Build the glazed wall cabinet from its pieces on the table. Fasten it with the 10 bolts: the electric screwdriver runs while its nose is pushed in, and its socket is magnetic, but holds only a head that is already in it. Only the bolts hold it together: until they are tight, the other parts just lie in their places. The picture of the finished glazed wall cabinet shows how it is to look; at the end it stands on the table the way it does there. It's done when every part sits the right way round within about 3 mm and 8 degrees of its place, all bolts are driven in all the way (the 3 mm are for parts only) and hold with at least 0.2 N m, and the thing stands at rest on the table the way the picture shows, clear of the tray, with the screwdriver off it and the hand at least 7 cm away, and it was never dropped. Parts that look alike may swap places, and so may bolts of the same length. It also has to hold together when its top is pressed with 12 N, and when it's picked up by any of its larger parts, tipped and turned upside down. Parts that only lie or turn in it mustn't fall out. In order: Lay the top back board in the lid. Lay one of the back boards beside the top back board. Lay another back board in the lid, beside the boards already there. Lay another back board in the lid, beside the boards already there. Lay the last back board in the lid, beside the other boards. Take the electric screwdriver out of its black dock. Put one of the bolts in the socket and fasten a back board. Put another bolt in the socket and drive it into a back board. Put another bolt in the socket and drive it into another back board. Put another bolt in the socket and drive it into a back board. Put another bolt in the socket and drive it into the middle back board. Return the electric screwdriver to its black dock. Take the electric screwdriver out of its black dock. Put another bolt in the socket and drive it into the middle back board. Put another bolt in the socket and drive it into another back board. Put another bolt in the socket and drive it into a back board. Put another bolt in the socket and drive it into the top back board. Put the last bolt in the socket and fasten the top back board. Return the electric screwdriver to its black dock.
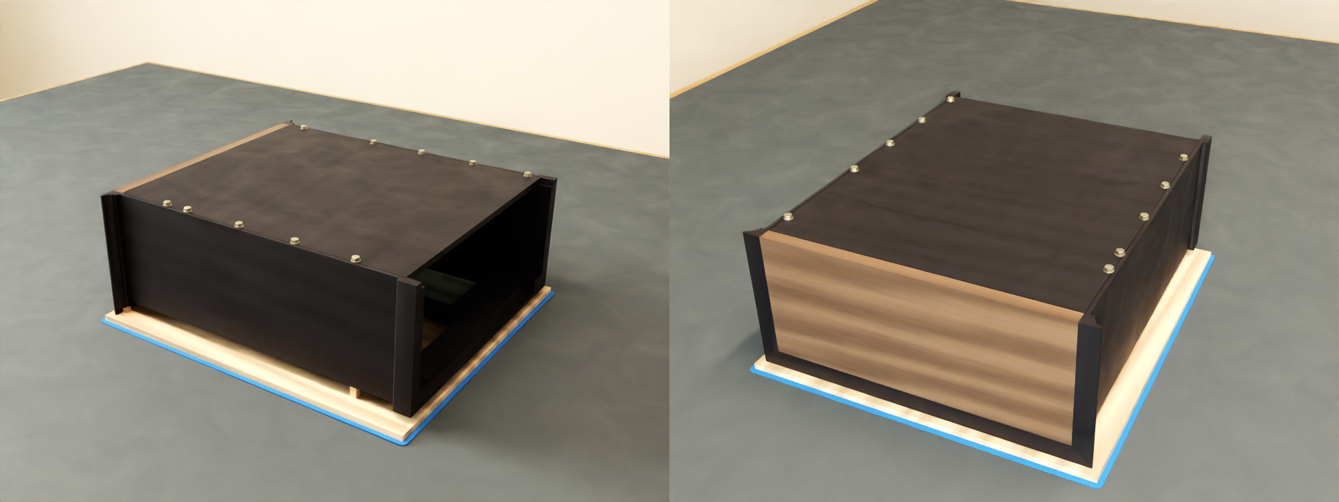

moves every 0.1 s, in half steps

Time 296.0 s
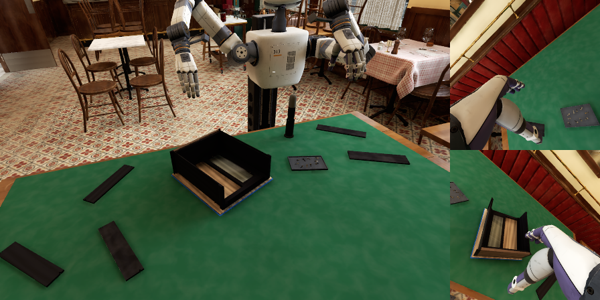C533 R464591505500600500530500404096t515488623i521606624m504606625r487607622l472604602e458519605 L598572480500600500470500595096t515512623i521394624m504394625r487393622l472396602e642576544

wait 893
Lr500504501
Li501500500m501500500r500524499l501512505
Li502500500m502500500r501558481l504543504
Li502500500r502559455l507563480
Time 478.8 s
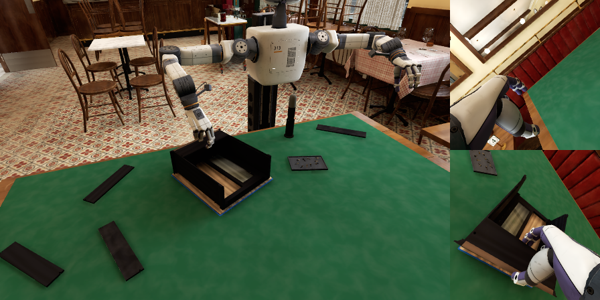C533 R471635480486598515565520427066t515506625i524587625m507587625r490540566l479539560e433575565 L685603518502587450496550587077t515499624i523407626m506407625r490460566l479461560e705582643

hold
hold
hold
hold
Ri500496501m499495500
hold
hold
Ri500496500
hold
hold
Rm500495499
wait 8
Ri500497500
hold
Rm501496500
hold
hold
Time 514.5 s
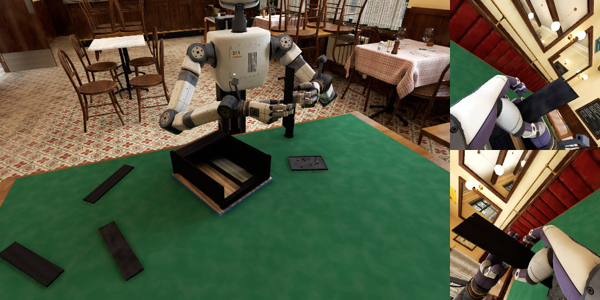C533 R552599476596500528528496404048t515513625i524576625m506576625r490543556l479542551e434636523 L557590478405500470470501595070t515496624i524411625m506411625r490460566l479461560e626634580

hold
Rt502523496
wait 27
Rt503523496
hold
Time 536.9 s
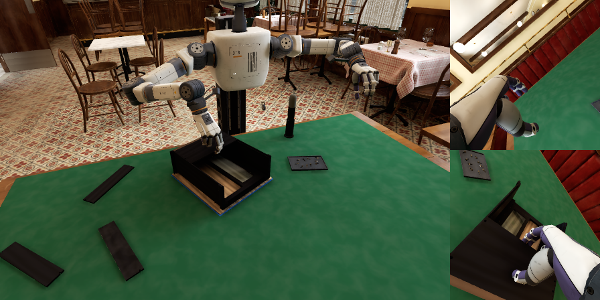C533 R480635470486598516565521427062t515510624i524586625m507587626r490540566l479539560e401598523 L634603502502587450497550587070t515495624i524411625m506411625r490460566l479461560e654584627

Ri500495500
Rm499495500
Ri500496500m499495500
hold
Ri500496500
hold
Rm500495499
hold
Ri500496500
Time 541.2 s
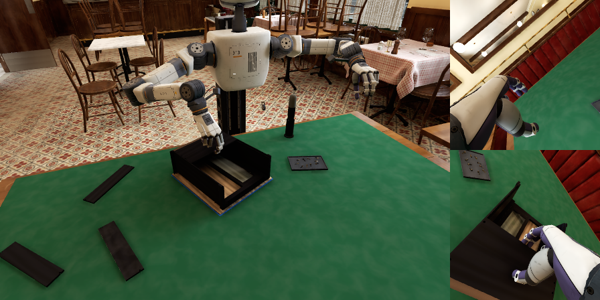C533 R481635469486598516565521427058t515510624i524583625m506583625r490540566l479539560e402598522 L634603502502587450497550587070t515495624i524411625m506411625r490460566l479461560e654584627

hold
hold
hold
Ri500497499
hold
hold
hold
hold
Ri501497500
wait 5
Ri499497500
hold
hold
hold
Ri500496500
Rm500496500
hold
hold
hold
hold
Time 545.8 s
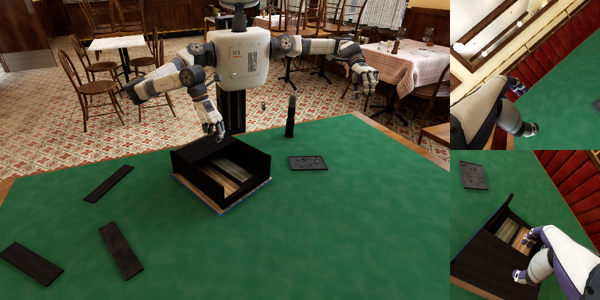C533 R482622468486598516565521427058t515510624i524583625m506583625r490540566l479539560e405595517 L634603503502587450497550587070t515495624i524411625m506411625r490460566l479461560e654584627

B500488500
B500479500
B500471500
B500463500
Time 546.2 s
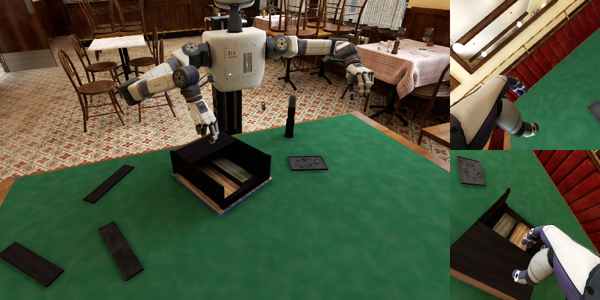C533 R475622465486598516565521427058t515510624i524583625m506583625r490540566l479539560e398595515 L626603500502587450497550587070t515495624i524411625m506411625r490460566l479461560e646584625

B500455501
B500449501
B500444500
B500440500
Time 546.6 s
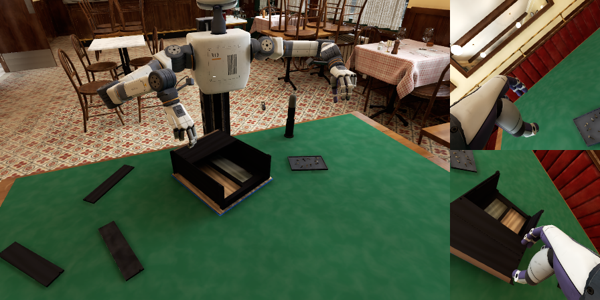C533 R458622460486598516566521428058t515510624i524583625m506583625r490540566l479539560e377595509 L609603495502587450497550587070t515495624i524411625m506411625r490460566l479461560e625584619

B500435501
B500433501
B500430500
B500429500
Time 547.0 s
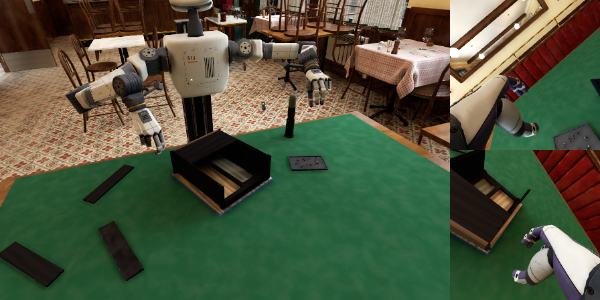C533 R431622452486598516566521428058t515510624i524583625m506583625r490540566l479539560e350595500 L582603487502587450496550587070t515495624i524411625m506411625r490460566l479461560e598584610

B500429501
B500430501
B500431500
B500435500
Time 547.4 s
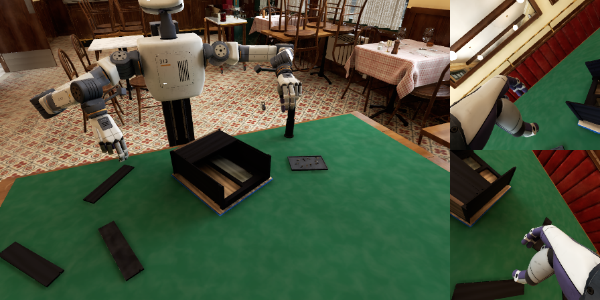C533 R398622441486598516566521428058t515510624i524583625m506583625r490540566l479539560e321595491 L549603477502587450496550587070t515495624i524411625m506411625r490460566l479461560e568584601

B500439501
B500444501
B499449500
B499456500
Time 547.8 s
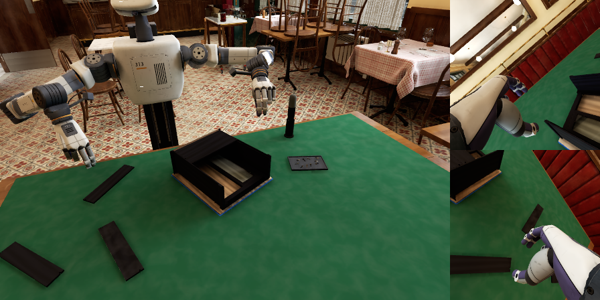C533 R374622434486598516566521428058t515510624i524583625m506583625r490540566l479539560e297595483 L525603469503587450496550587070t515495624i524411625m506411625r490460566l479461560e544584594

B500462500
B500469500
B500477500
B500486500
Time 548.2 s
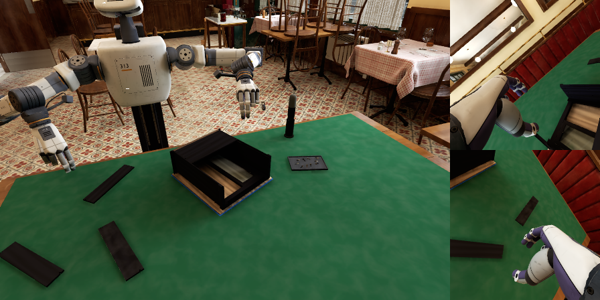C533 R360622430486598516566521428058t515510624i524583625m506583625r490540566l479539560e284595479 L512602465503587450496550587070t515495624i524411625m506411625r490460566l479461560e531584590

B500494500
hold
hold
hold
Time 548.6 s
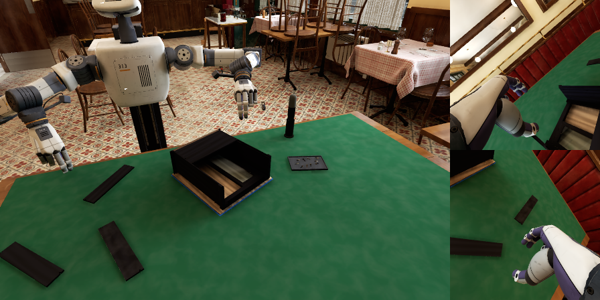C533 R360622429486598516566521428058t515510624i524583625m506583625r490540566l479539560e282595479 L511603465502587450496550587070t515495624i524411625m506411625r490460566l479461560e530584590

hold
hold
hold
hold
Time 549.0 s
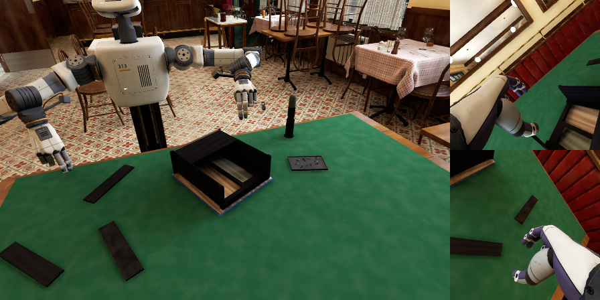C533 R359622429486598516566521428058t515510624i524583625m506583625r490540566l479539560e282595479 L511603465502587450496550587070t515495624i524411625m506411625r490460566l479461560e530584590

hold
hold
hold
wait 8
R500504494500504500500t500497500i500503500m500503500
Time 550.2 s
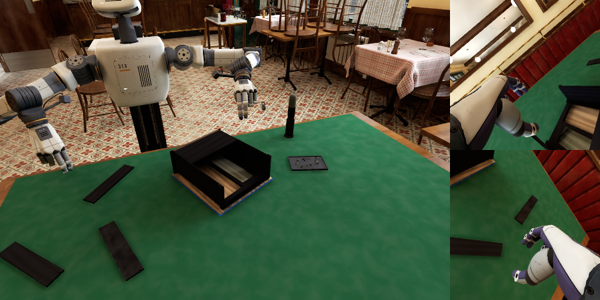C533 R359622429486598516566521428058t515510624i524583625m506583625r490540566l479539560e282595479 L511603465502587450496550587070t515495624i524411625m506411625r490460566l479461560e530584590

R497514476498514499500
R493526456497524497500
R489536440495532496500
R487540431495538496500
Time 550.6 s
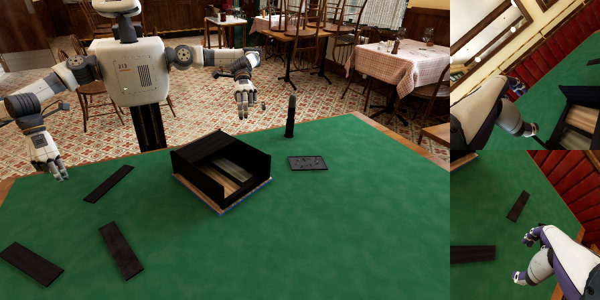C533 R359625423489598516558520421063t515508624i524585625m506586625r490540566l479539560e284597478 L511603465502587450496550587070t515495624i524411625m506411625r490460566l479461560e530584590

R491538428492540498500
R493536427492540498500
R493536427492540498500
R492538429492540498500
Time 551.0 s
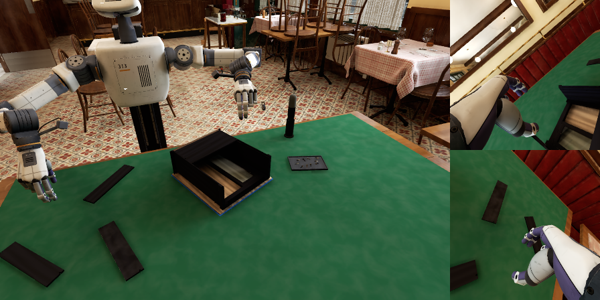C533 R357634407496599514531515406063t515508624i524585625m506586625r490540566l479539560e289601475 L511603465503587450496550587070t515495624i524411625m506411625r490460566l479461560e530584590

R492540429492538500500
R492540429492538500500
R495538427492540500500
R495538427492540500500
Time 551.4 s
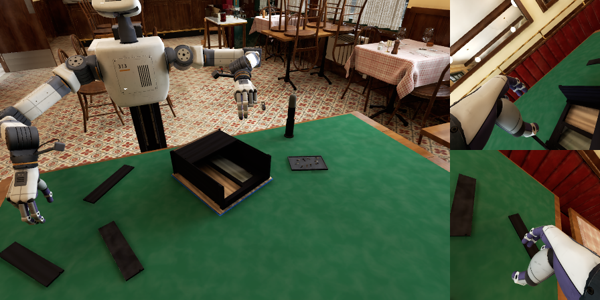C533 R356642393500599510505510401063t515508624i524585625m506586625r490540566l479539560e296605471 L511603465503587450496550587070t515495624i524411625m506411625r490460566l479461560e530584590

R496536425491540501500
R494536425491540501500
R494538425491540503500e563504471
R491538426491540503500
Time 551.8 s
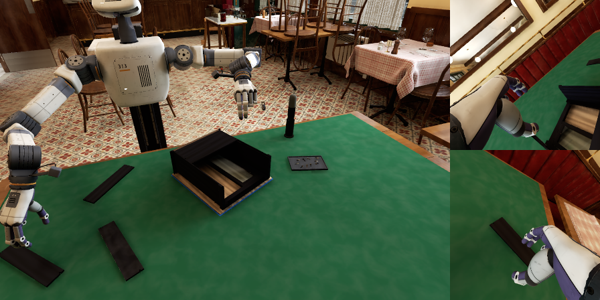C533 R354650378501600505478506403063t515508624i524585625m506586625r490540566l479539560e308607466 L511603465503587450496550587070t515495624i524411625m506411625r490460566l479461560e530584590

R492538429491538503500
R496538438493532502500
R498542464496520501500
R501536484
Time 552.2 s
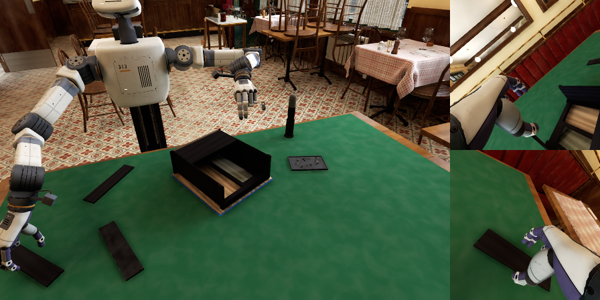C533 R353657366501600501457502410063t515508624i524585625m506586625r490540566l479539560e322607461 L511603465503587450496550587070t515495624i524411625m506411625r490460566l479461560e530585590

R501522496498502501500
hold
R500500500
hold
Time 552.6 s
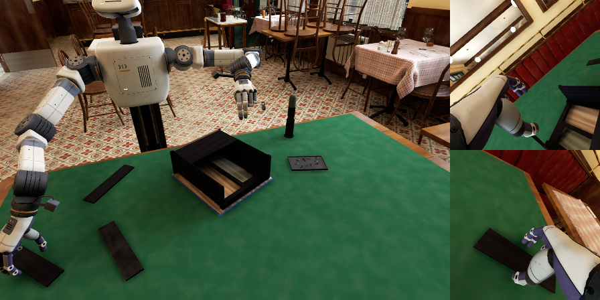C533 R353660365500600500456500410063t515508624i524585625m506586625r490540566l479539560e324608461 L511603465502587450496550587070t515495624i524411625m506411625r490460566l479461560e530585590

hold
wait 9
R500502500
R500506500
R498512501
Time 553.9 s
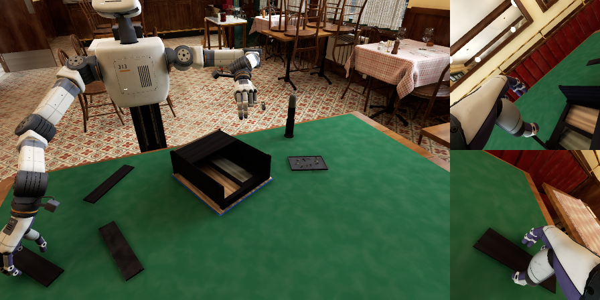C533 R353661365500600500456500410063t515508624i524585625m506586625r490540566l479539560e324609461 L511603465502587450496550587070t515495624i524411625m506411625r490460566l479461560e530585590

R498514501
R496514501500502500500
R498512499
R500514500
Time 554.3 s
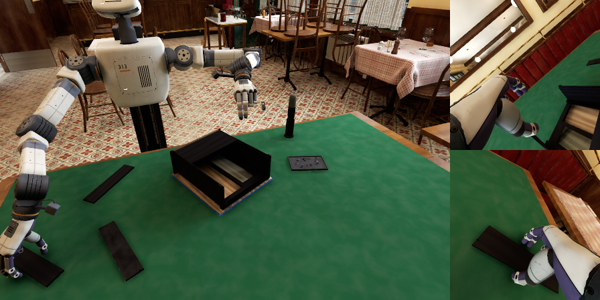C533 R353664365500600500456500410063t515508624i524585625m506586625r490540566l479539560e324610462 L511603465502587450496550587070t515495624i524411625m506411625r490460566l479461560e530585590

R500514500
R500514500
R500500500
hold
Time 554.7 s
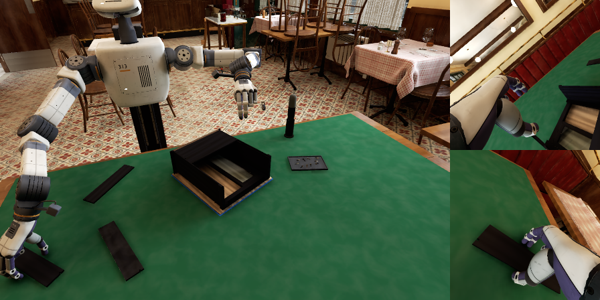C533 R353664365500600500456500410063t515508624i524585625m506586625r490540566l479539560e325610462 L511603465502587450496550586070t515495624i524411625m506411625r490460566l479461560e530585590

hold
hold
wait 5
Rt500505500i500495500m500495500
hold
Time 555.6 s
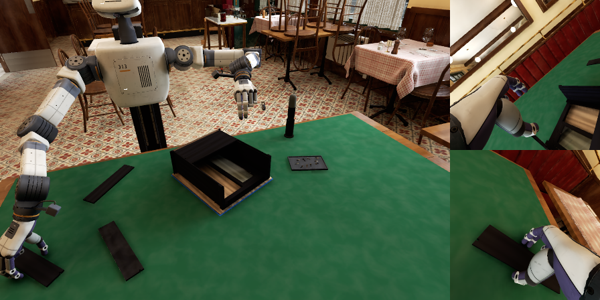C533 R353664365500600500456500410059t515510624i524583625m506584625r490540566l479539560e325610462 L511603465502587450496550587070t515495624i524411625m506411625r490460566l479461560e530585590

Rt500505500i500495500m500495500
Rt500504500i500495500m500495500
Rt500504500i500495500m500495500
Rt500504500i500495500m500495500
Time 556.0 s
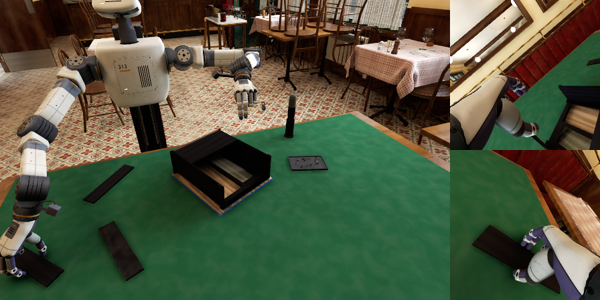C533 R353664365500600500456500410049t515514625i524577625m506578626r490540566l479539560e325610462 L511603465502587450496550587070t515495624i524411625m506411625r490460566l479461560e530585590

Rt500499500i500500501m500495500
Rt500502500i500499500m500499500
Rt500508499i500496499m500497499r500501498l500500499
Rt501509499m500497499l500501498
Rm500496499r500500498
R500504500i500496500m500496499r500500498l500500498
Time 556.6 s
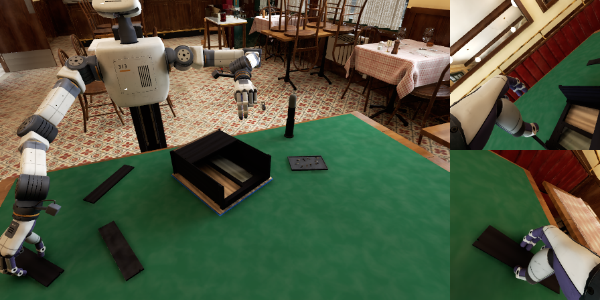C533 R353664365500600500456500410041t515520624i524575625m506575625r490540564l479540558e325610462 L511603465502587450496550586070t515495624i524411625m506411625r490460566l479461560e530585590

Rt500505500i500496500m500496500l500500499
R500504500t500505500i499496500m500495500l500500499
Rt500507499i499496499m500495499r500501499
Rt500508499i499496500m500495499l500500499
R499504502t500509499m500494499r500500499
Rt501510498i500496499r500500499l500500499
Rt501511498i500495499m500493498r500500498l500501499
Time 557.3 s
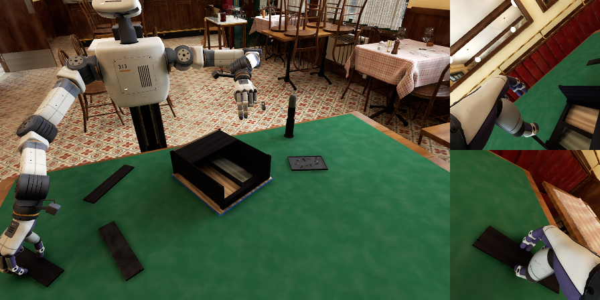C533 R353664365500600500456500410037t515521624i523572625m507574625r490541562l479540556e324610462 L511603465502587450496550587070t515495624i524411625m506411625r490460566l479461560e530585590

R500504500t501512498i500494499m500492498l500501499
Rt501513497
Rt501515497i499493499m499491498l500500499
Rt501516496m499491497r499501499
Rt501517496i499492498m499490497l500500499
Rt501518496
Rt502519495i499491498m500489497r500500499l500500499e534552519
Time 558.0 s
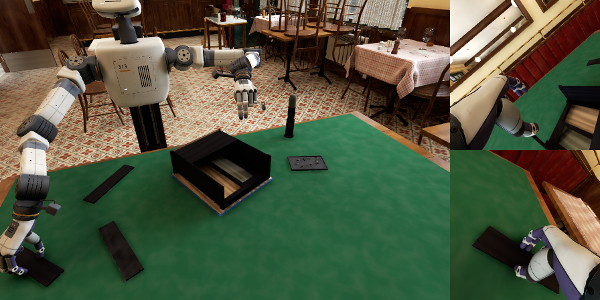C533 R353664365500600500456500410037t515521624i523571625m506574625r490542559l478541554e324610462 L511603465502587450496550587070t515495624i524411625m506411625r490460566l479461560e530585590

Rt502520495
Rt502522494i499490498m500488496r500500499
Rt503523494r500501499l501501499
R496502501t503524493i499489497m499487496
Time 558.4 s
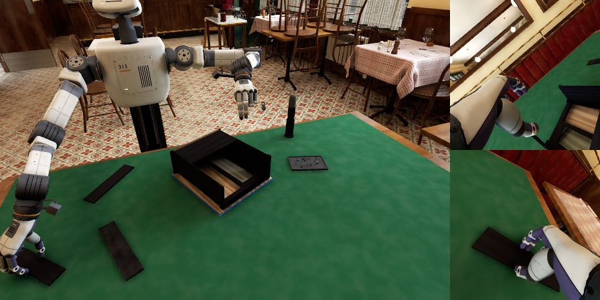C533 R353664365501600500456500410037t514521624i523571625m507574625r490542558l478541553e329616464 L511603465502587450496550586070t515495624i524411625m506411625r490460566l479461560e530585590

Rt503525493r500501499l500501499
Rt503526492i499488497m499486495r500500499l500500499
Rt503527492
Rt503528491i499487497m499485495r500500499l500500499
Rt503529491
Rr500501499
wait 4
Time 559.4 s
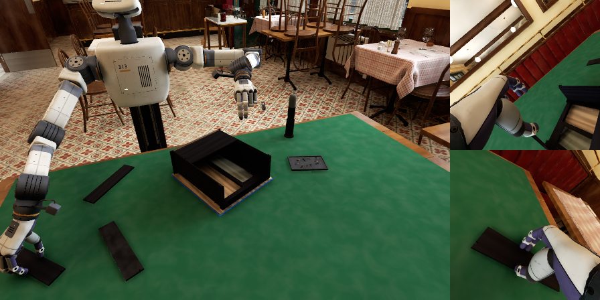C533 R353664365500600500456500410036t514521624i523571625m507574625r490543556l478542551e329616464 L511603465502587450496550587070t515495624i524411625m506411625r490460566l479461560e530585590

Re511512505
hold
hold
hold
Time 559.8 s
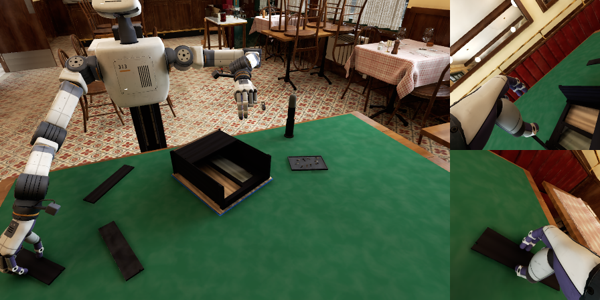C533 R353664365500600500456500410036t514521624i523570625m507574625r490543556l478542551e330618464 L511603465502587450496550587070t515495624i524411625m506411625r490460566l479461560e530585590

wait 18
R502494501
R502486501
R502476499499500498500
R502470501497500495500
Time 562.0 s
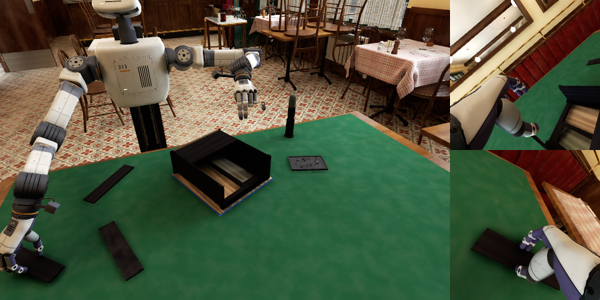C533 R353662365501600500456500410036t513521624i523570625m507574625r490543556l478542551e329617464 L511603465502587450496550587070t515495624i524411625m506411625r490460566l479461560e530585590

R501470504495500490500
R502472507493498488500
R504474507492498485500
R504476507493500483500
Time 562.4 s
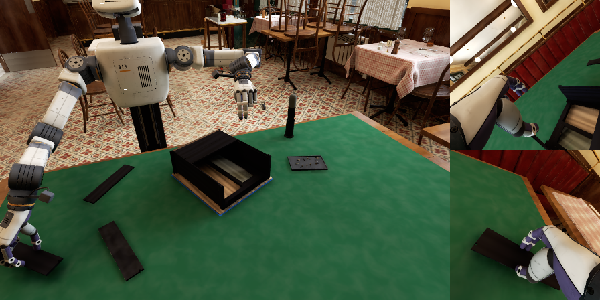C533 R354656366508600496456500410036t513521624i523570625m507574625r490543556l478542551e325619466 L511603465502587450496550587070t515495624i524411625m506411625r490460566l479461560e530585590

R504478507493500483500
R503480509494500486500
R503478509492500485500
R505478510493498483500
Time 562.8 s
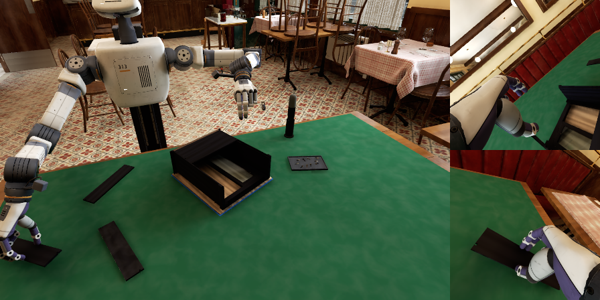C533 R355651368519598491456500410036t513521624i523570625m507574625r490543556l478542551e320622469 L511603465502587450496550587070t515495624i524411625m506411625r490460566l479461560e530585590

R507476511493498483500
R505478510493500483500
R508478509492500485500
R508478509494498486500
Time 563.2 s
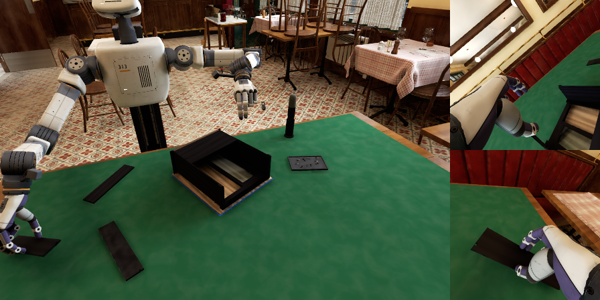C533 R357647370530594486457500410036t513521624i523570625m507574625r490543556l478542551e317624471 L511603465502587450496550587070t515495624i524411625m506411625r490460566l479461560e530585590

R507476511492498485500
R509476513493498483500
R510478516493498483500
R510478514493498483500
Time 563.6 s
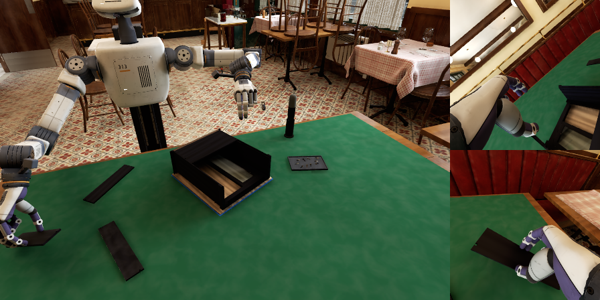C533 R359642372541589481458500409036t513521624i523570625m507574625r490543556l478542551e314627474 L511603465502587450496550587070t515495624i524411625m506411625r490460566l479461560e530585590

R510478514495498484500
R510478514494498486500
R510478514492498485500
R512480514492498485500
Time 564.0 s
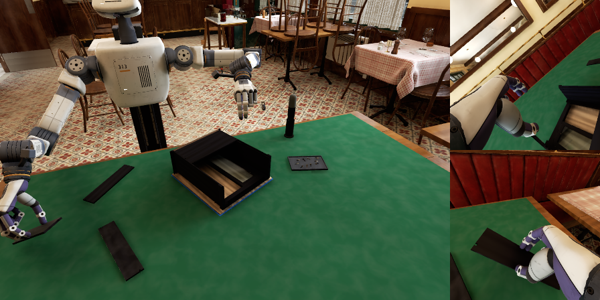C533 R361637375550584478459500409036t513521624i523570625m507574625r490543556l478542551e312629477 L511603465502587450496550587070t515495624i524411625m506411625r490460566l479461560e530585590

R512480514493498483500
R512480516493498483500e485508514
R512480516495496484500
R512478516495496484500
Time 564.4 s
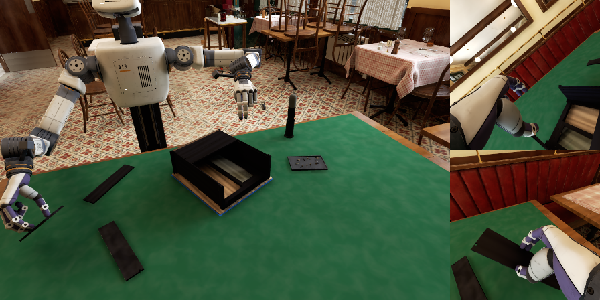C533 R364633378560576475461500408036t513521624i524570625m507574625r490543556l478542551e309631480 L511603465502587450496550587070t515495624i524411625m506411625r490460566l479461560e530585590

R514480517495496484500
R515480519493496483500
R517480520493496483500
R517480520494496486500
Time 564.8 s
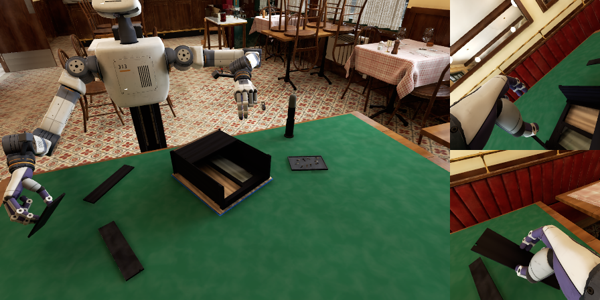C533 R367628381569568473463500407036t513521624i524570625m507574625r490543556l478542551e308634483 L511603465502587450496550587070t515495624i524411625m506411625r490460566l479461560e530585590

R517480520494496486500
R517480520495496484500
R517480520493496483500
R517478520495496484500
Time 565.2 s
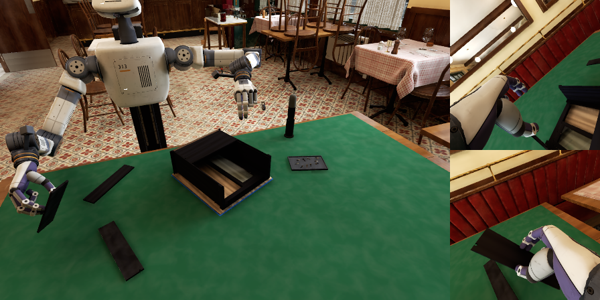C533 R371624385576559472466500406036t513521624i524570625m507574625r490543556l478542551e308637486 L511603465502587450496550587070t515495624i524411625m506411625r490460566l479461560e530585590

R518478522495494484500
R522478523495494484500
R524480524495494484500
R523482522495494484500
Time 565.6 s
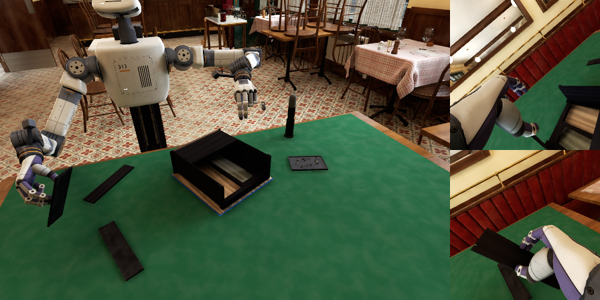C533 R375620389582550473469500405036t513521624i524570625m507574625r490543556l478542551e309640489 L511603465502587450496550587070t515495624i524411625m506411625r490460566l479461560e530585590

R520482523495494484500
R522482525496492486500
R523482526496492486500
R526480525496492484500
